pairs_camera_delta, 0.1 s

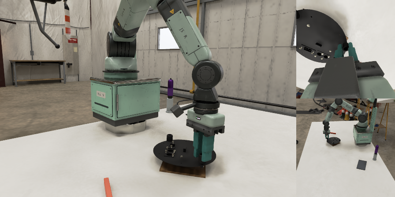R 152 156 599, -2 98 19, 51 17 -84, 20. Camera 1091, 2 -98 -19

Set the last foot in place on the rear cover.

position x=+1 y=+3 z=+1 rotation rx=+0.4 ry=+0.0 rz=-0.1 grip=-20
